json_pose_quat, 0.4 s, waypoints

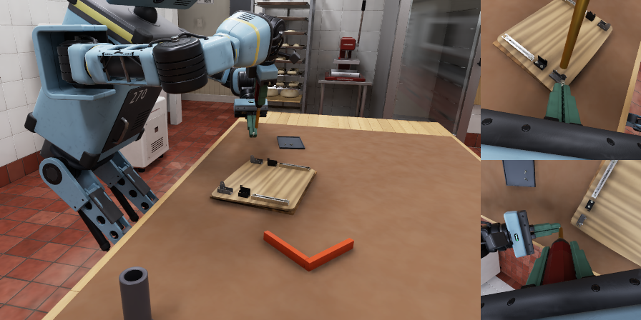R 488 -19 233, -13 39 -91, 45 -79 -41, 30. L 458 52 100, 23 -66 -72, -94 -33 0, 2. Base. Camera 662 -1072 426, -20 92 -35, 98 22 2
{"right": {"position": [0.488, -0.019, 0.233], "rotation": [0.210, -0.947, -0.242, 0.015], "gripper": 0.030}, "left": {"position": [0.458, 0.052, 0.100], "rotation": [0.217, 0.754, -0.537, 0.308], "gripper": 0.002}, "base": [0.000, 0.000, 0.000]}

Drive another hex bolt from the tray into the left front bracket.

{"right": {"position": [0.484, -0.017, 0.231], "rotation": [0.216, -0.945, -0.246, 0.014], "gripper": 0.000}, "left": {"position": [0.458, 0.052, 0.099], "rotation": [0.217, 0.755, -0.537, 0.308], "gripper": 0.000}}
